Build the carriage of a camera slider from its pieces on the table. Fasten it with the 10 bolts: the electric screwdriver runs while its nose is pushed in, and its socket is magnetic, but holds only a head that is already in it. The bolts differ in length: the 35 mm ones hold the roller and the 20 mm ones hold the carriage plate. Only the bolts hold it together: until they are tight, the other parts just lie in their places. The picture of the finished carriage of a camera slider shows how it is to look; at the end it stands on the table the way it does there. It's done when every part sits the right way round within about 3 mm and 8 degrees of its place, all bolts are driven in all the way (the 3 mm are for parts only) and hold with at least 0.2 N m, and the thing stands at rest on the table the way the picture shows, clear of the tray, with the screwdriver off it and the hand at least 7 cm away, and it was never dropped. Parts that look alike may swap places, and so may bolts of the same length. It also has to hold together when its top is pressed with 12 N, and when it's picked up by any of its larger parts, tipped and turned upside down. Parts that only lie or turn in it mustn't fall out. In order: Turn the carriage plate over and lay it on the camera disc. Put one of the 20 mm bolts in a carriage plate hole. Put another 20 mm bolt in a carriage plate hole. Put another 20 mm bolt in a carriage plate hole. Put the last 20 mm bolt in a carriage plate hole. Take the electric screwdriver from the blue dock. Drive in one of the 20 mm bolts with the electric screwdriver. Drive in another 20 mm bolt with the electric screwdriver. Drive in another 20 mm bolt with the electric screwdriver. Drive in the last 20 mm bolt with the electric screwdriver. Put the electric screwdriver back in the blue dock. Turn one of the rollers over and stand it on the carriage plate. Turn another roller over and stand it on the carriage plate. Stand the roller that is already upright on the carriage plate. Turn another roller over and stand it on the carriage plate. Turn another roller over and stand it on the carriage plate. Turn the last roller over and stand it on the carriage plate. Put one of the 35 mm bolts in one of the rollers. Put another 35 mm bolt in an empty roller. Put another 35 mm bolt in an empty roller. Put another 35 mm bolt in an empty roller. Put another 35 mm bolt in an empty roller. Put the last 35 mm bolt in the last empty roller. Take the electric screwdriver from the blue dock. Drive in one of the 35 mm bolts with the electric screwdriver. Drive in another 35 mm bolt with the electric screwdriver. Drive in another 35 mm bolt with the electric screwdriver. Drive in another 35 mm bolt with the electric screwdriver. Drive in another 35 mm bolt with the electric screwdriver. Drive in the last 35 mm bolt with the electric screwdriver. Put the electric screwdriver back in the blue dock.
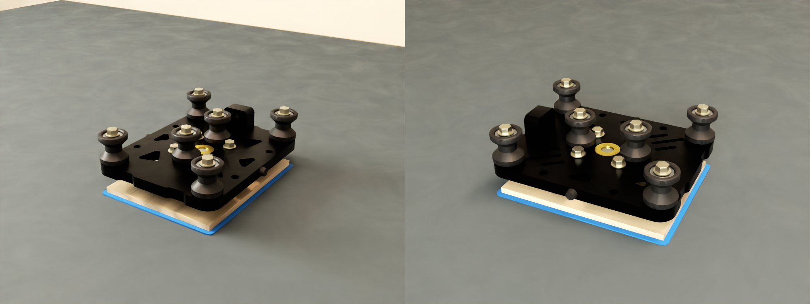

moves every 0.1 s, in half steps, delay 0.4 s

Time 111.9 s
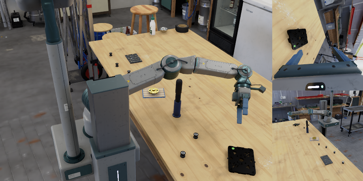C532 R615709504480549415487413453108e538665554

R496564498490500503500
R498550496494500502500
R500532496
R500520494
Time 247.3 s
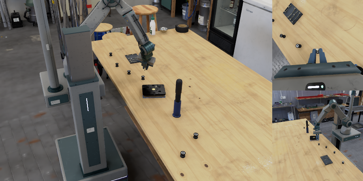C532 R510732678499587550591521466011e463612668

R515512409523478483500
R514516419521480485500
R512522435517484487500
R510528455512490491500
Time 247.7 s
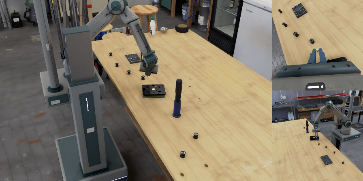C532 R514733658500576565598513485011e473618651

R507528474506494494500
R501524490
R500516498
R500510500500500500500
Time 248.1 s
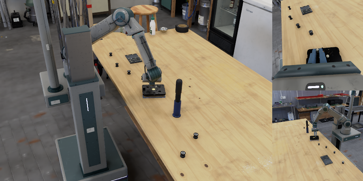C532 R516737642498567574600504499011e480629635

hold
hold
hold
hold
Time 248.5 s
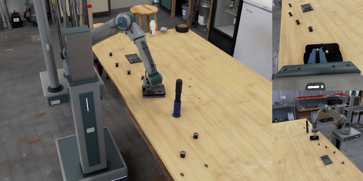C532 R517741640498565576600502501011e483634631

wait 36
R500504500
hold
R500504500
R500504500
hold
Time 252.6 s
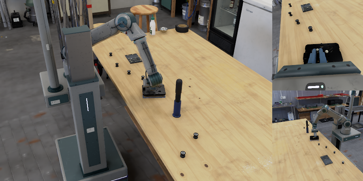C532 R517742640498565576600502502011e483634631

hold
R498500502
R498502502
hold
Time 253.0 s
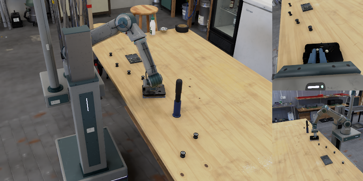C532 R517743640498565576600502502011e484635631

R498500500
R498500500
R500500498
R500502498
hold
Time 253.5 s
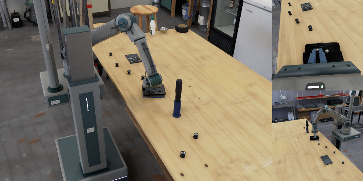C532 R517743640498565576600502501011e484635631

R502502500
hold
R500500502
hold
hold
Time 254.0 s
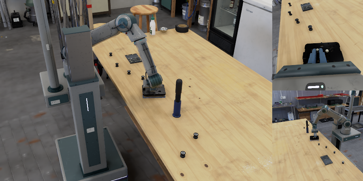C532 R517743640498565576600502502011e484635630

R500500500
hold
hold
hold
hold
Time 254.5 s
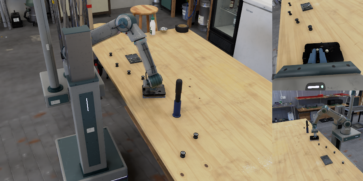C532 R517743640498565576600502502011e484635631

Re481488451
hold
hold
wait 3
R500502500
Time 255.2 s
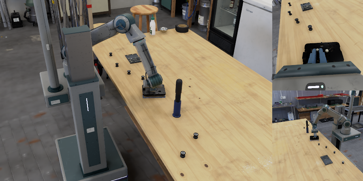C532 R517743639498565576600502501011e482634624

R500504500
R500504500
R500506500
hold
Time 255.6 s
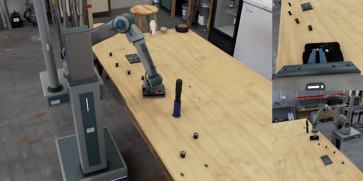C532 R517743640498565576600502501011e482634624

hold
hold
hold
hold
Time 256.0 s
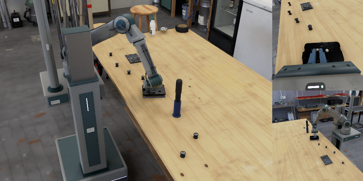C532 R517744640498565576600502502011e482635624

hold
R500500500500500500514
R500500500500500500506
hold
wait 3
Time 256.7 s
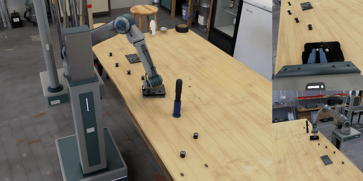C532 R517744640498565576600502502025e482635624

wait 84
R500496500
R498490500
R498482506500498498500
R497474514498496496500
R494470528496492492500
R491470547491488486500
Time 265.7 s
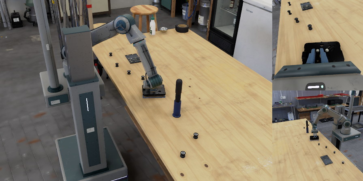C532 R517744640498565576600502502017e482635624

R488476565487484481500
R484482577485480477500
R481488583483478475500
R481492585483478475500
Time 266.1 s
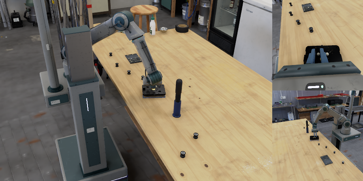C532 R516740642497567575600499504017e480630627

R481492587483478475500
R483494587483478475500e464462536
R483494587483476475500e464466508
R483496585482478473500e468472494
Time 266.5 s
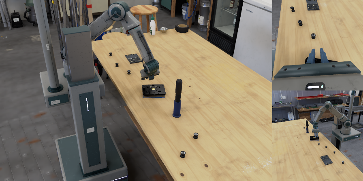C532 R514736655499573568598487516017e474619637

R483498583482478473500e474478497
R483498585483478475500e481484511
R483498585483478475500e487488517
R483500587483478475500e493494518
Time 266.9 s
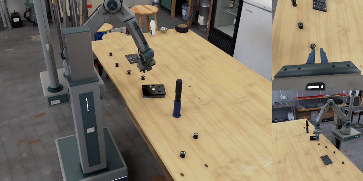C532 R509736675503582557588471537017e466611644

R483500587483478475500e497498526
R483502587482476473500
R481502589484476473500e490498569
R481504589485478475500
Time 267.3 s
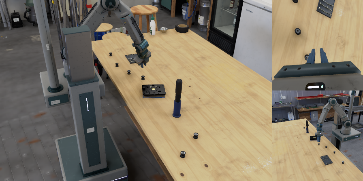C532 R506736692511587547574461555017e462608646

R485504587483478475500
R485504587482478473500
R483506587482478473500
R483506583483480475500
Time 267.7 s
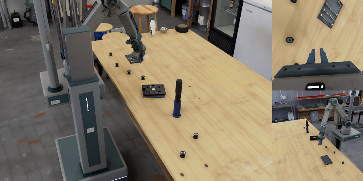C532 R503736710520590539556457571017e461607655

R481506583483478475500
R481506583483478475500
R481508583482478473500
R481510587482478473500
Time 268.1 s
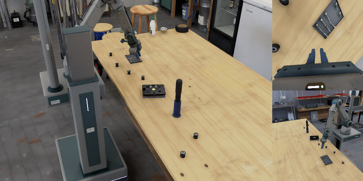C532 R501737725530590533538457582017e452607679

R481514589482478473500
R481516589482478473500
R481518585485478475500
R482522575485480477500
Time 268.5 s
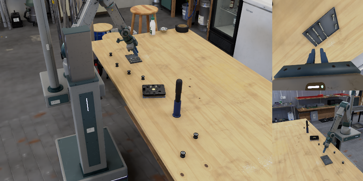C532 R498739744542586527514464592017e435612703

R489526559489484481500
R490528543491488486500
R495524524496494492500
R499520510
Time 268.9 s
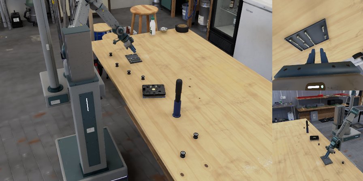C532 R494741763554581525493475597017e414625722

R500512500
hold
hold
R500500500
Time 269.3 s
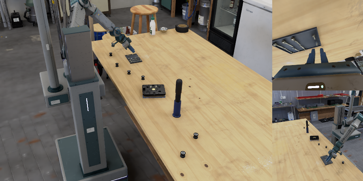C532 R493746772560577524482483597017e403637731

hold
hold
hold
hold
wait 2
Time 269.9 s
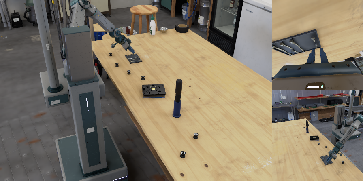C532 R493748772560576525482483597017e404638732

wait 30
R500502500
R500506500
R500510500500498500500
R500514498
R500514498
R500514498
R500510500500498500500
R500506500
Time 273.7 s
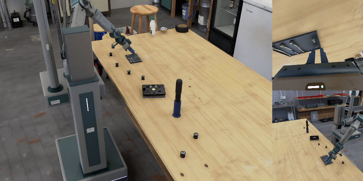C532 R493749772560576525482483597017e404639732

hold
hold
R500500500500500500483
hold
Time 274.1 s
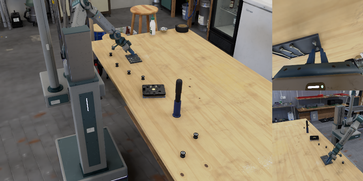C532 R493752772560576525481483597017e406640732

hold
hold
hold
hold
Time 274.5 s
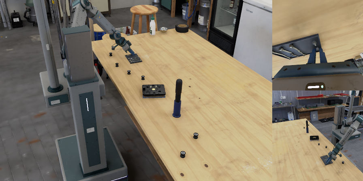C532 R493752772559576526481483597011e406640732

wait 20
R500494500
R500488498
R500478494500500502500
R501470486502502504500
R506466468505504510500
R509466447507506514500
R516470427509508520500
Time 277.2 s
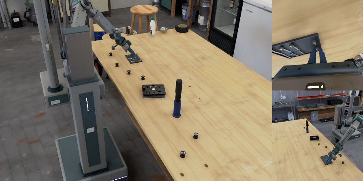C532 R493751772559576526481483597011e406639732

R517474413511510525500
R521478405512510527500
R521480401512510529500
R519482403512510529500
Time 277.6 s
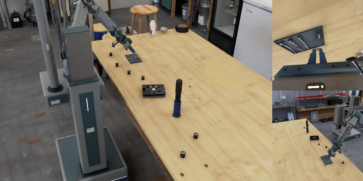C532 R493745766556579526484479596011e412629725

R519484405510510528500
R519488407510510528500
R519490407510510528500
R521490405510512528500
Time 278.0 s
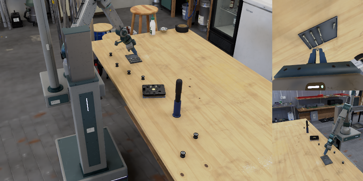C532 R497740747543586529496469595011e435613704

R519490403508512530500
R518492399508512530500e549508367
R520492397508512530500
R524492395508512532500
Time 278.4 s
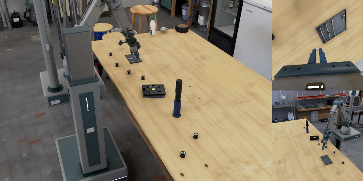C532 R500738727528590533510463593011e453607678

R522494397508512532500e522522393
R522496397506512530500
R520498395504512530500
R518500399504512532500
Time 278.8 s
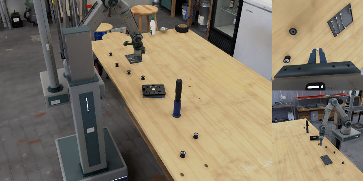C532 R504736706513593536525462589011e462608652

R518500399502512532500
R520500399502512530500
R520500399502512530500
R520502397502512530500
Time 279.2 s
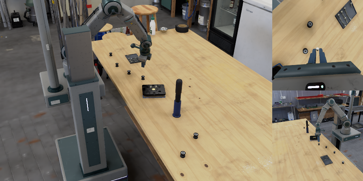C532 R508734685495592539541466585011e466612632

R520504397502510532500
R520508397500510532500
R520512399498510530500
R519516407498510528500
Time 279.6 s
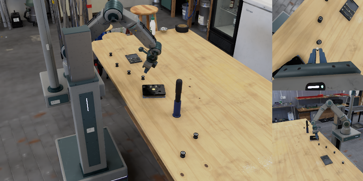C532 R511734666481589542553474580011e469619622

R516520421499508524500
R511526439499506518500
R506530462499502512500
R503528482500502506500
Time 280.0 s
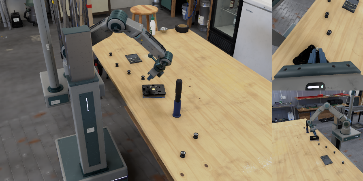C532 R515735642463582545565488575011e475629613

R502522494
R502514498
R500506500
hold
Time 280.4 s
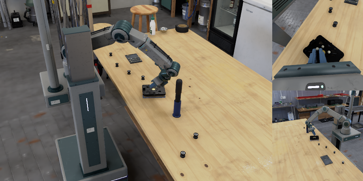C532 R518739629454576546569498572011e480641609

hold
hold
hold
hold
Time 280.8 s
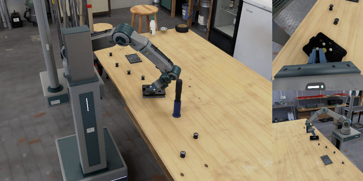C532 R518743628454575547570499572011e481644608

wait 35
R500502502
hold
hold
R500502500
hold
R498500500
hold
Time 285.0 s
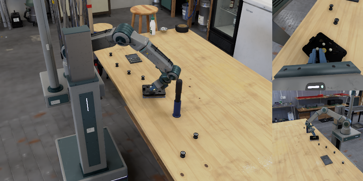C532 R518743628454575547570499572011e481644608

R498500500
hold
hold
R500500498
